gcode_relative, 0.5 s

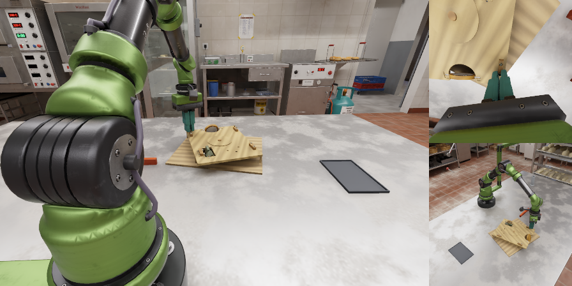R 506 -49 58, 0 0 -100, -49 87 0, 6. Camera -174 -122 314, 90 -2 -43, -3 -100 -1

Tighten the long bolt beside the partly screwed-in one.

G91 G1 X-0.2 Y-3.0 Z0.0 A0.0 B0.0 C-41.0 S6.4
